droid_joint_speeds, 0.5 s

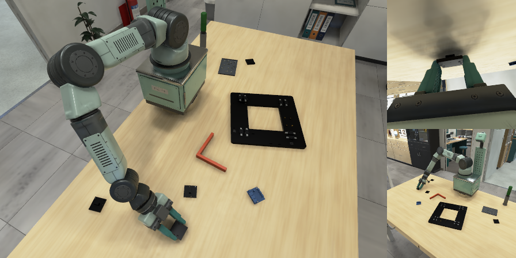R joints 100 76 33 90 45 19 -129, 272 -537 26, 71 -7 -71, 9 100 0, 43. Camera 394 -654 743, -26 55 -79, 91 42 -1

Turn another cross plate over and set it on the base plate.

[-0.56, -0.36, -0.57, -0.01, -0.12, 0.15, 0.56, 0.64]
